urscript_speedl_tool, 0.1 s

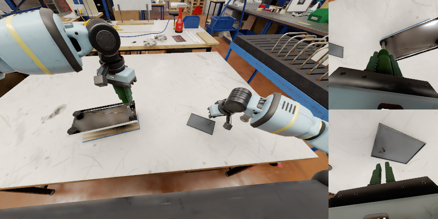R 264 479 365, -4 93 36, -99 0 -11, 12. L -154 299 323, 0 100 -1, -94 0 33, 31. Base. Camera 541, 0 76 65, 100 0 0

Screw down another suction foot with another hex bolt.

speedl(in_tool([0.000, 0.000, 0.000, 0.00, 0.00, 0.00]), a=5) # right
rq_move(227) # right
speedl(in_tool([-0.009, 0.011, 0.000, 0.00, 0.00, 0.00]), a=5) # left
rq_move(253) # left
set_base([0.000, 0.000, 0.00])
